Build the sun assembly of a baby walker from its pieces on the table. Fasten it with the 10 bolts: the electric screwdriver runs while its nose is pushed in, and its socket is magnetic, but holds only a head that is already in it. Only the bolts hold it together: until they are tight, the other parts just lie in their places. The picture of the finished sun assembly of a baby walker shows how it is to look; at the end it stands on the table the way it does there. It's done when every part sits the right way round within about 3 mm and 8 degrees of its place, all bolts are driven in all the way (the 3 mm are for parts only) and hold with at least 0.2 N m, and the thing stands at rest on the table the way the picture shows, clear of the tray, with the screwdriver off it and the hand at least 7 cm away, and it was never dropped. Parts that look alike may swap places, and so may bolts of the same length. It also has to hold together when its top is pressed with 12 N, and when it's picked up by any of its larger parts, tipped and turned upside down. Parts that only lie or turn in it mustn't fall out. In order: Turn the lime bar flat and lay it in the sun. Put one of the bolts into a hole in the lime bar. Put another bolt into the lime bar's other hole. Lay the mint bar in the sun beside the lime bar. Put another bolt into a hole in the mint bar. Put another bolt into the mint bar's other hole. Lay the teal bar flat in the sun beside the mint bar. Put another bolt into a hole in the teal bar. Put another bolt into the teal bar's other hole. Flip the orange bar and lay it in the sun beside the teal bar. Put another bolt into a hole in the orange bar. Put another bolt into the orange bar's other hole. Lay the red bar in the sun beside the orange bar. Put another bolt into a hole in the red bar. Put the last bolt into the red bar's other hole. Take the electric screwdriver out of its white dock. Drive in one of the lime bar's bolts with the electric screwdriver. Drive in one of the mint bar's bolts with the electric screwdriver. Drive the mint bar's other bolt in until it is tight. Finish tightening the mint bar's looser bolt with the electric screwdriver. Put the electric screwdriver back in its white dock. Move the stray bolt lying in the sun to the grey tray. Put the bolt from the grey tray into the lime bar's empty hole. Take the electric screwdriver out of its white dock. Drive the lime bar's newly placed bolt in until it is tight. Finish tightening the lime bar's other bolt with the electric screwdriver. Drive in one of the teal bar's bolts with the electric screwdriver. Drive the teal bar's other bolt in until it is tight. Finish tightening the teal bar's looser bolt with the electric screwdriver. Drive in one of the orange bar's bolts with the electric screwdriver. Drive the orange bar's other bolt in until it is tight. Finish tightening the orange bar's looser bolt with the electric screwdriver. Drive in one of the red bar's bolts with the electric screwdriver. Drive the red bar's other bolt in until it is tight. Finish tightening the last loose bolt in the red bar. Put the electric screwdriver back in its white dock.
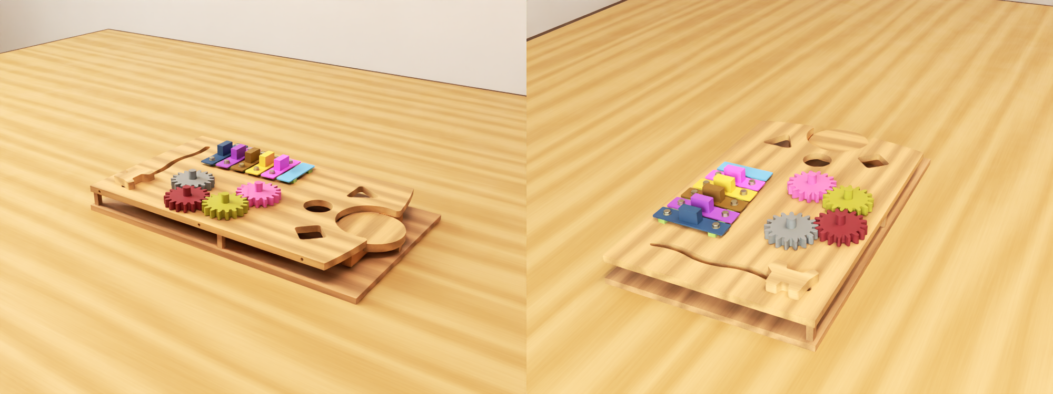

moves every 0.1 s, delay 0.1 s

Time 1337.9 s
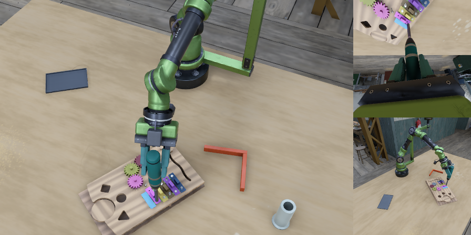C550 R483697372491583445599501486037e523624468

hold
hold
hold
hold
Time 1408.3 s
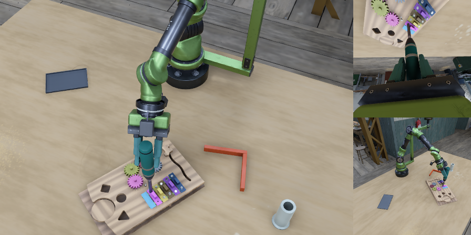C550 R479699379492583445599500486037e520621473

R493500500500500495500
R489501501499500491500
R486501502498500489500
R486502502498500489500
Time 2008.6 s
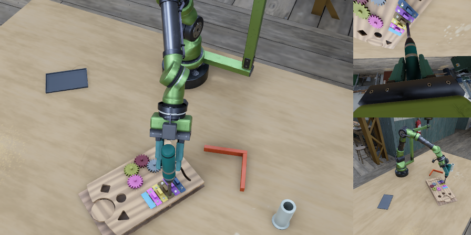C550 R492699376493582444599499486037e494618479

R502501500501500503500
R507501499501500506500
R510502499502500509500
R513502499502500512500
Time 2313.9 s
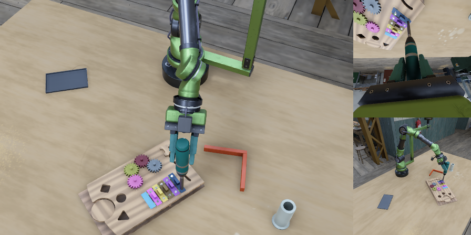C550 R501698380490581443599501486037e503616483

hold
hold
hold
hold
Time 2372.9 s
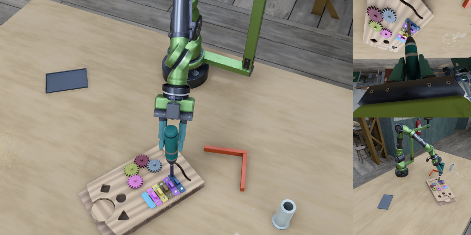C550 R494698391490581442599502486037e504614492

hold
R500506501
hold
R500507501
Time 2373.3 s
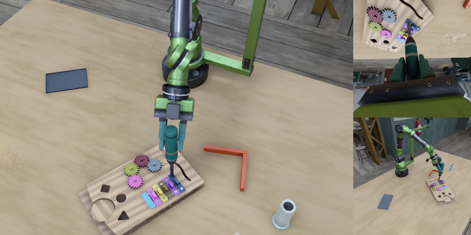C550 R494699391490580441599502486037e504614492

hold
hold
R500508501
hold
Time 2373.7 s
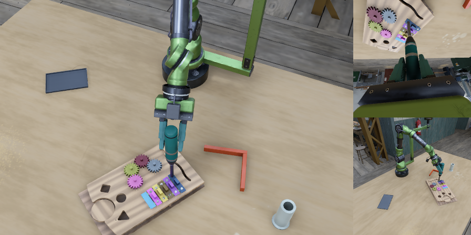C550 R494699391490580441599502486037e504614492

hold
hold
hold
hold
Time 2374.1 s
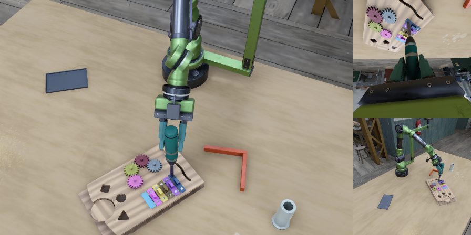C550 R494699391490580441599502486037e504614492

hold
hold
hold
hold
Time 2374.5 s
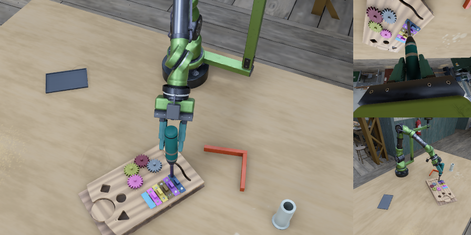C550 R494699391490580441599502486037e504614492

hold
hold
hold
hold
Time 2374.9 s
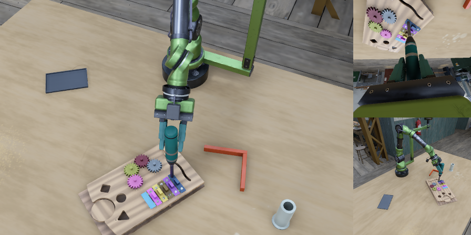C550 R494699391490580441599502486037e504614492

hold
hold
hold
hold
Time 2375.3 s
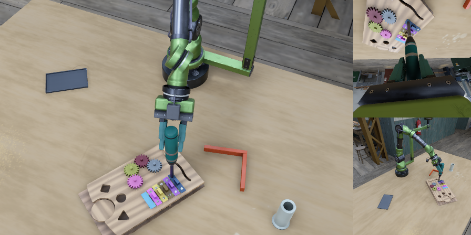C550 R494699391490580441599502486037e504614492

hold
hold
hold
hold
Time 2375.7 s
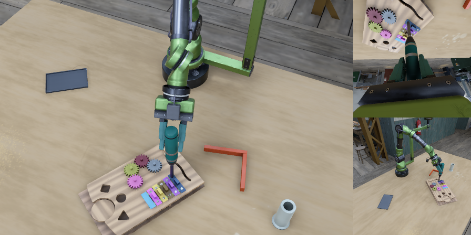C550 R494699391490580441599502486037e504614492

hold
hold
hold
hold
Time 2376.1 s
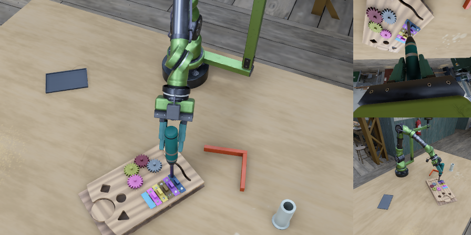C550 R494699391490580441599502486037e504614492

hold
hold
hold
hold
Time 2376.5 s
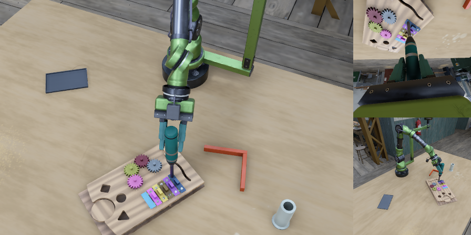C550 R494699391490580441599502486037e504614492

hold
hold
hold
hold
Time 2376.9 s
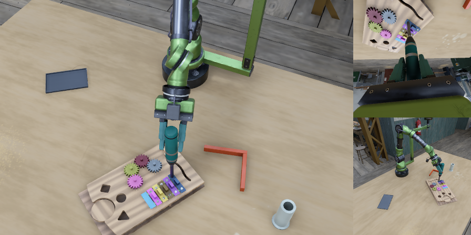C550 R494699391490580441599502486037e504614492

hold
hold
hold
hold
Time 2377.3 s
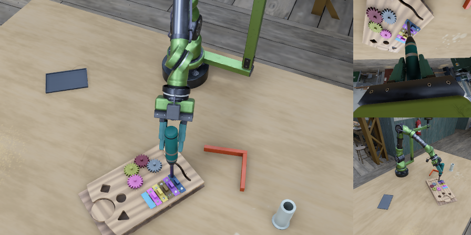C550 R494699391490580441599502486037e504614492

hold
hold
hold
hold
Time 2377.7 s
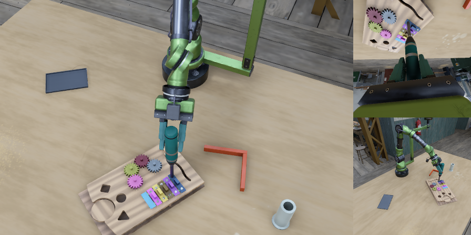C550 R494699391490580441599502486037e504614492

hold
hold
hold
hold
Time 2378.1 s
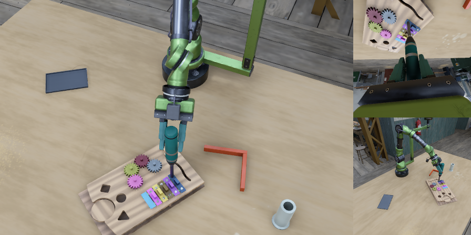C550 R494699391490580441599502486037e504614492

hold
hold
hold
hold
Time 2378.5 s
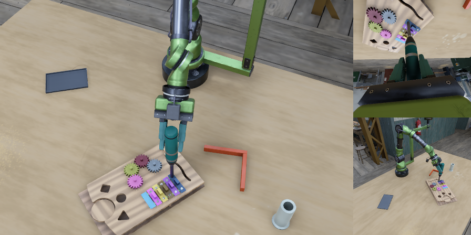C550 R494699391490580441599502486037e504614492

hold
R499505500
R497502500501500498500
R494499501501500496500
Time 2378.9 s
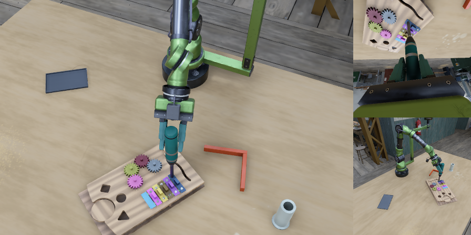C550 R494699391490580441599502486037e504614492

R490499501500501493500
R486501502500501490500
R485502502499500488500
R485504503499500488500
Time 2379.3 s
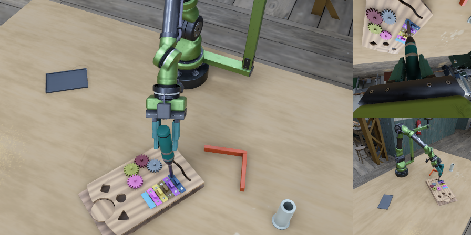C550 R491699391497581441599493486037e502614492

R484505502499500489500
R484505502499500488500
R484506502498500489500
R487506502499500491500
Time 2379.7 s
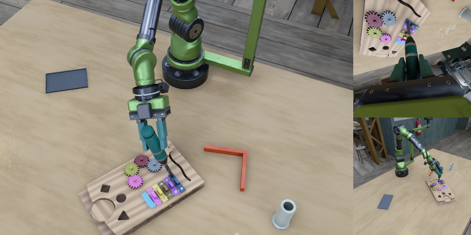C550 R483700392514577438595471486037e495615491

R491504501499500495500
R496503501500500498500
hold
R499501500
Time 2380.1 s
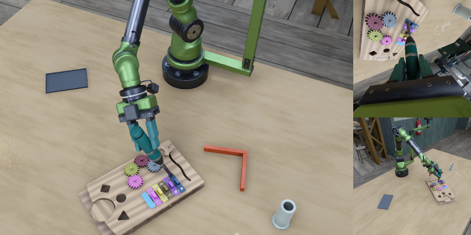C550 R479701393523574437591461487037e490616490

R500500500
R500498500
R500497501
R499496500500500501500
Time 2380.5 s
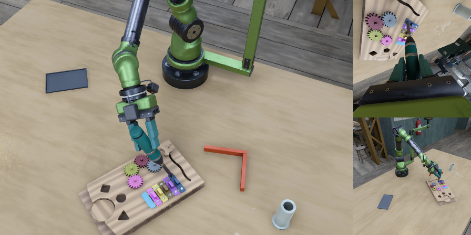C550 R479701393522574437591461487037e490616490

R499493500
R501490500500500501500
R505487498500500504500
R510487496501500507500
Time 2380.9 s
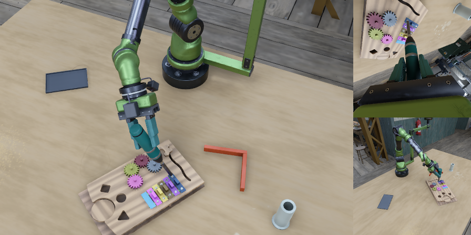C550 R479699393521575437592463487037e492615491

R514490495501500509500
R518493493501500511500
R521494491502500513500
R523495489502500513500
